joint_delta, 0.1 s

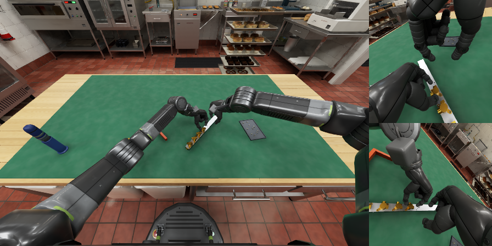R joints 92 47 -98 106 58 -55 50, 529 -151 132, 0 0 -100, 94 35 0, 18, tips 14 24 124, 15 70 125, 6 44 74, -10 40 66, -21 39 59. L joints 56 -1 -45 57 62 -64 -6, 551 -108 47, -30 -29 -91, -69 72 0, 16, tips 15 -25 124, 15 -69 126, 6 -44 72, -10 -41 66, -21 -39 59. Torso joints 267. Base. Head 0 46. Camera 105 -2 593, 65 0 -76, 0 -100 0

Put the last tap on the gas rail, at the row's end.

R500500500500500500500501t500500500i500500500m500500500r500501500l500500500 L514504505510503482511500t500500500i500501500m500500502r500500500l500500499
